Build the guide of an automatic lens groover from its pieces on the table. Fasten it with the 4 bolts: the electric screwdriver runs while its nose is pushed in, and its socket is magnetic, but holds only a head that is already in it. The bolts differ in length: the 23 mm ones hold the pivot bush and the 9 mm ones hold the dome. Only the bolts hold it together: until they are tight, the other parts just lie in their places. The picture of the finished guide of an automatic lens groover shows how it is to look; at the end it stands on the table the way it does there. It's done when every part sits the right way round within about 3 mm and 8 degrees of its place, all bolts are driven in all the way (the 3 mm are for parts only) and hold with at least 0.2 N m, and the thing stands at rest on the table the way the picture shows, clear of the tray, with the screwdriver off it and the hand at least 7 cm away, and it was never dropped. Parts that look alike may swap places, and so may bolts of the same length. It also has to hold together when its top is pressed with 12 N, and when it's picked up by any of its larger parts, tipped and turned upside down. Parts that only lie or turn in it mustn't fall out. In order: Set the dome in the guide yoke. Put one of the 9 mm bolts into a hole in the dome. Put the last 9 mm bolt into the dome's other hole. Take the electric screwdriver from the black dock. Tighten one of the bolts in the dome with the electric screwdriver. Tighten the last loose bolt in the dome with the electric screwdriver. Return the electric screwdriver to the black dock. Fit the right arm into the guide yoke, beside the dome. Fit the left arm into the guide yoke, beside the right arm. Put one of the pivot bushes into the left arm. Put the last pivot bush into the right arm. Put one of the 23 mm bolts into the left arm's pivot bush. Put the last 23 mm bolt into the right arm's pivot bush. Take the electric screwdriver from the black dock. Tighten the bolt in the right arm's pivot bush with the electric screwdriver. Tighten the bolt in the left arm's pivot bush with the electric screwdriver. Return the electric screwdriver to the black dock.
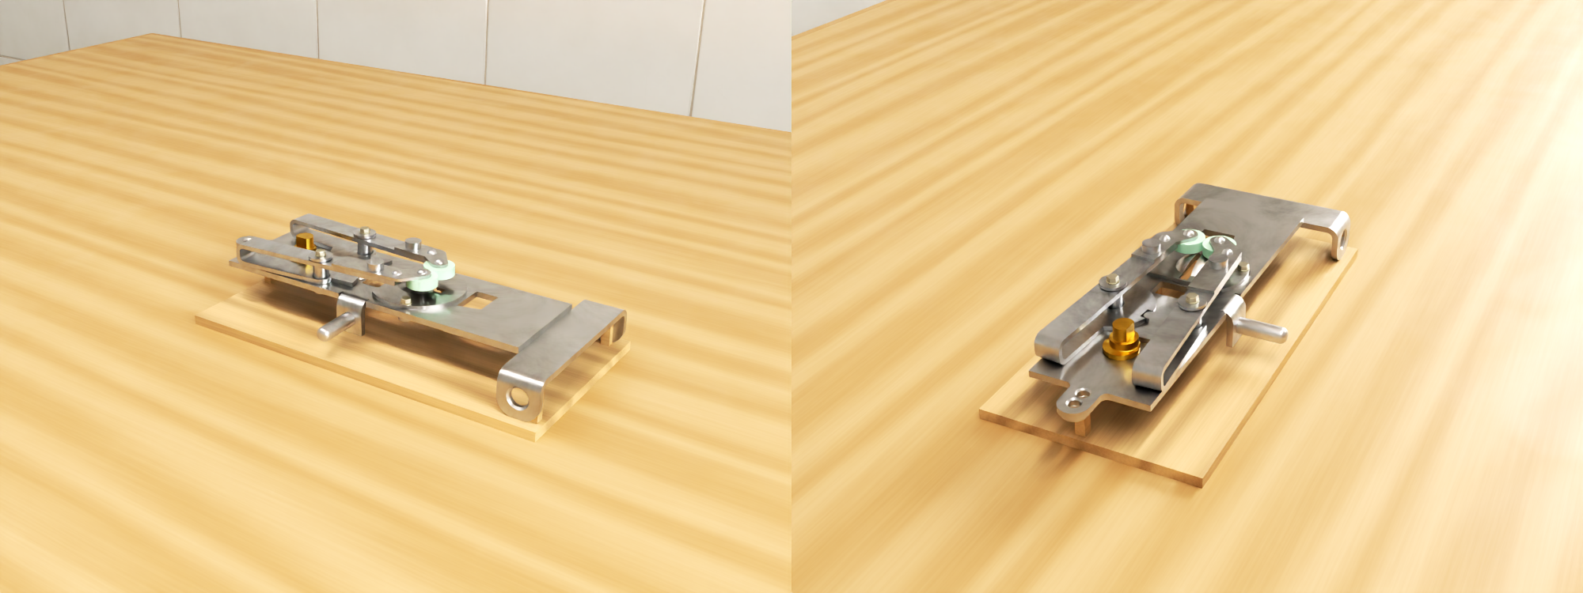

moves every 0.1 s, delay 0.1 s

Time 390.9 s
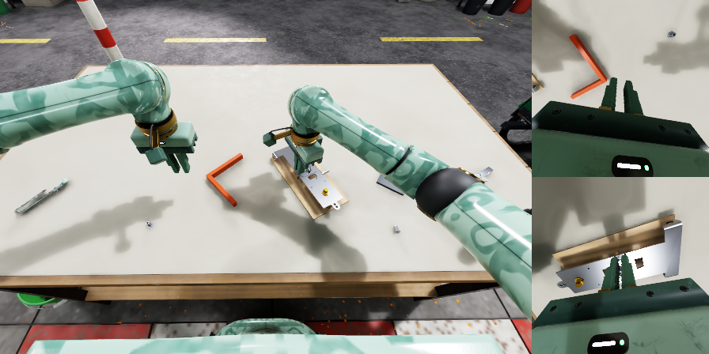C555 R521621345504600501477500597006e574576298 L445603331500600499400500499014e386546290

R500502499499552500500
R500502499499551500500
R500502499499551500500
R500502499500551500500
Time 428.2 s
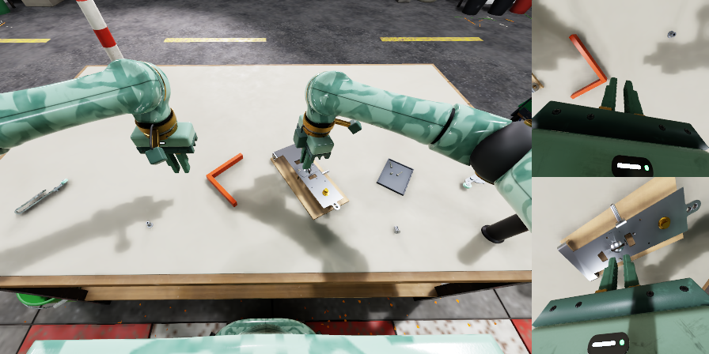C555 R525614345495600500523501403012e586557303 L445603331500600499400500499014e386546290

R543493503500493499500
R544494503500493499500
R543496503500493499500
R544499503500493499500
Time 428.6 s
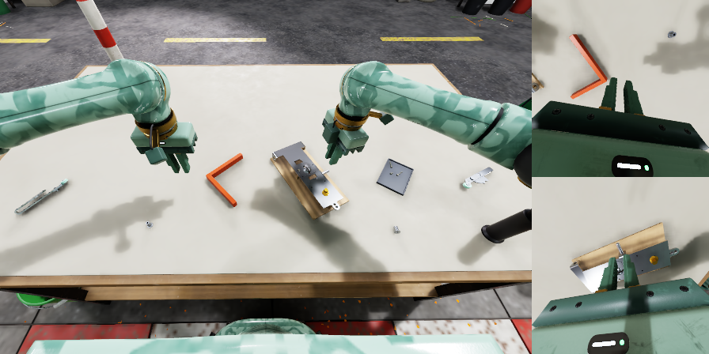C555 R545611346496600500534501406012e600554296 L445603331500600499400500499014e386546290

R545503503500493499500
R544505502500493499500
R544508502500493499505
R543510502500494499500
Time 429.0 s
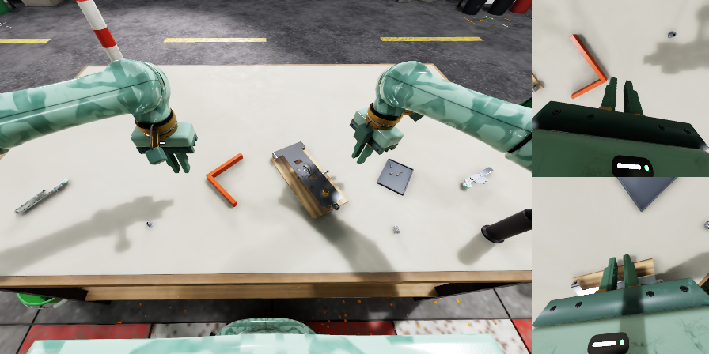C555 R562613348497600499543501410012e607554291 L445603331500600499400500499014e386546290

R542511502501494499500
R541513502501494498500
R541515502500493498500
R541516503500493499500
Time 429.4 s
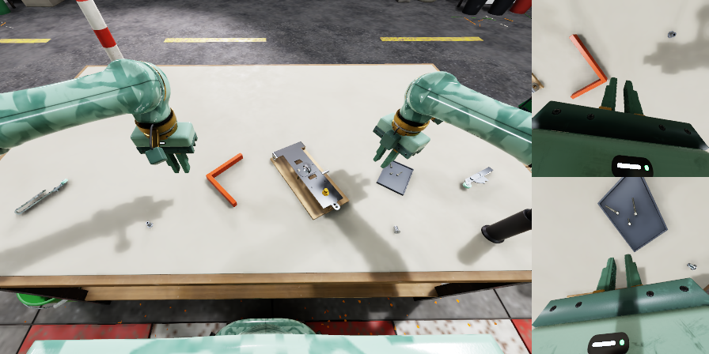C555 R580618349499600500551500414017e613556285 L445603331500600499400500499014e386546290

R536514503501495499500
R522508501501497499503
R510503500
R503501499500499500495
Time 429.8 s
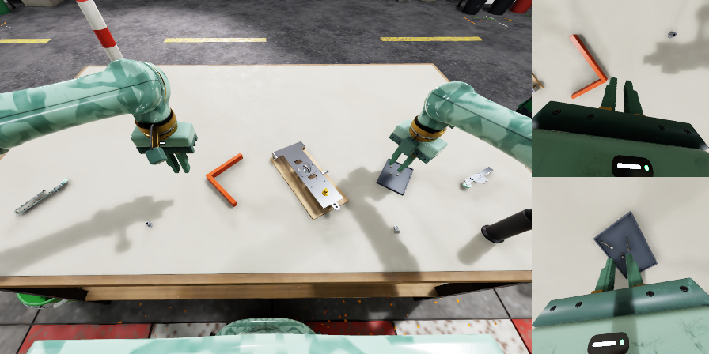C555 R593623350500600500557500418020e615557281 L445603331500600499400500499014e386546290

hold
hold
R500499500
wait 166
R499500499500500500497
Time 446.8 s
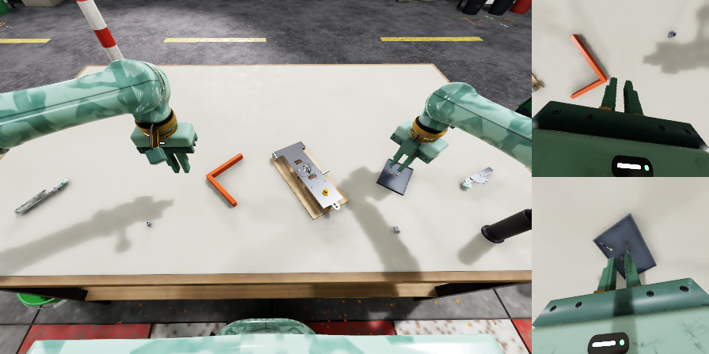C555 R593624350500600500558500418015e615558281 L445603331500600499400500499014e386546290

R497504497500501500500
R494510494500502500500
R493513494
R495512496500501500500
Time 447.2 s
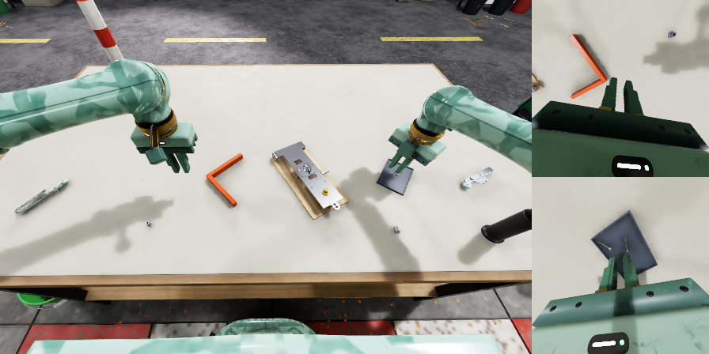C555 R591627348500600500556500417012e615559281 L445603331500600499400500499014e386546290

R497508498
hold
R499501499
hold
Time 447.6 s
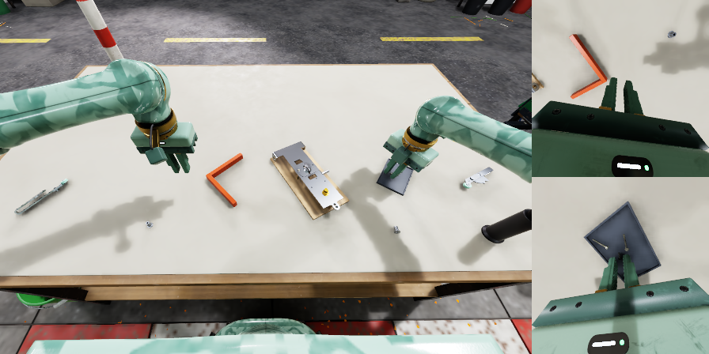C555 R590630348500600500556500417012e614560281 L445603331500600499400500499014e386546290

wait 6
R501500500
R502500500
R503501500
R504501501
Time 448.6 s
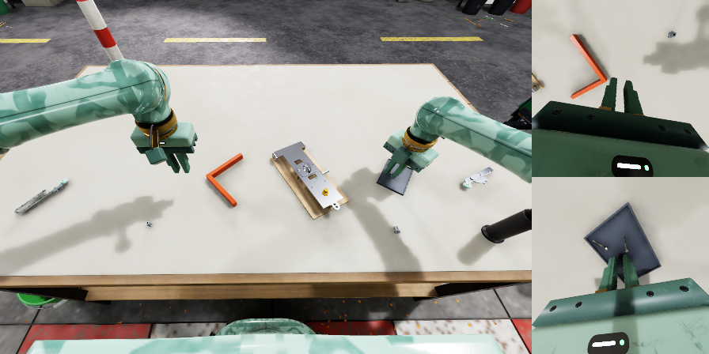C555 R591630348500600500555500417012e614560281 L445603331500600499400500499014e386546290

R504500501
R503499502
R504499502
R503500502
